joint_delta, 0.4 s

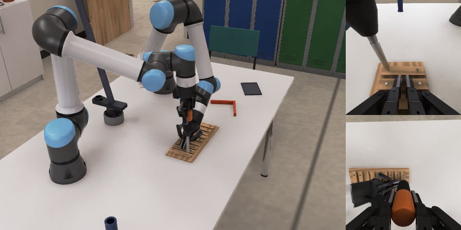R joints 22 2 109 113 91 24, 461 -113 209, 4 0 -100, -2 -100 0, 32. L joints 23 33 126 183 44 122, 427 -70 40, -2 -77 -64, -100 3 0, 8. Camera 1014 -1300 1013, -40 76 -52, 89 45 -2

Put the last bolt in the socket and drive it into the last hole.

R500501503504500500482 L503510497506507504501
